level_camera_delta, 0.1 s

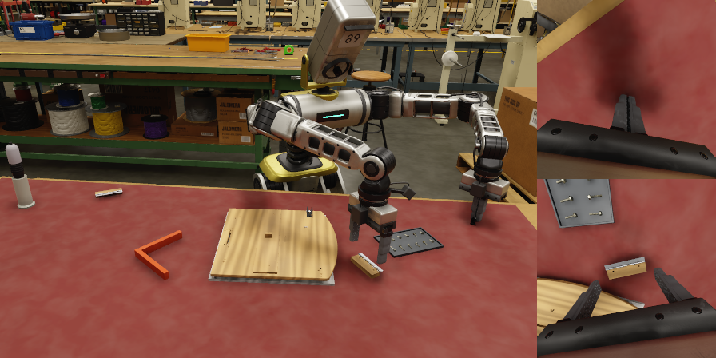R 232 567 852, 0 100 0, 45 0 -89, 91. L 594 614 1079, 0 100 0, 66 0 -75, 2. Base. Camera 628, 0 42 91, 100 0 0

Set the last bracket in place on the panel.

R500499501500499499460 L500499501500500500501 B500500500
